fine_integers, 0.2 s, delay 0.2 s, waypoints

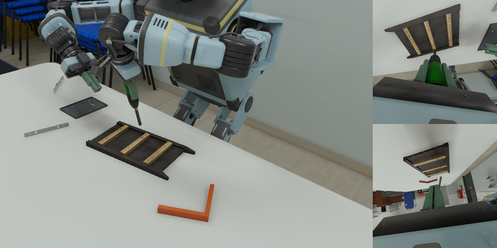R 475 -87 909, -1 83 -56, -100 -4 -3, 2. L 495 94 966, -34 -6 -94, -31 -94 17, 31. Base. Camera 1222 830 1461, -70 -51 -50, -62 78 8
47471,-8659,90887,-16721,15852,8528,180,49525,9431,96595,29423,-5089,-4992,3080,0,0,0

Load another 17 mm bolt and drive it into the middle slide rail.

47206,421,91169,-13513,13351,11120,0,48172,8519,104449,30507,-5274,-1868,0,-5,0,0
